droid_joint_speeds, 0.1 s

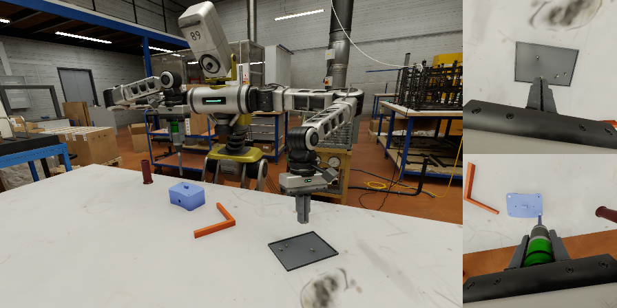R joints 94 26 -76 123 -79 101 -85, 306 -55 246, 1 0 -100, 4 -100 0, 35. L joints 75 79 -90 103 -103 72 66, 412 427 79, 13 7 -99, 63 -77 3, 2. Torso joints 377. Base. Camera 934 492 406, -86 -44 -28, -44 90 -5

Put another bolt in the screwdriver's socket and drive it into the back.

[0.00, 0.00, 0.00, 0.00, 0.00, 0.00, -0.01, 0.78, 0.07, 0.15, 0.11, 0.74, -0.51, -0.07, -0.32, 1.00, 0.000, 0.000, 0.000, 0.00]
